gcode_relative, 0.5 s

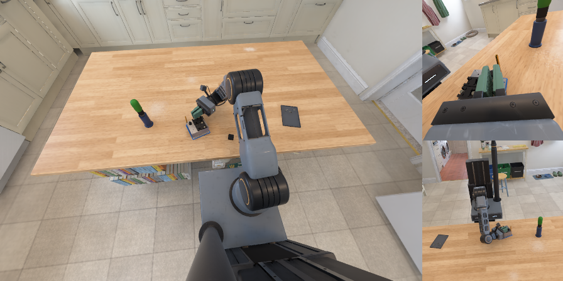R 467 193 78, -57 81 -10, 82 57 -4, 7. Base. Camera 4 159 654, 47 -5 -88, -11 -99 0

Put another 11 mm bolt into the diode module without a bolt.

G91 G1 X0.2 Y-0.1 Z-5.0 A0.0 B0.0 C0.0 S0.0
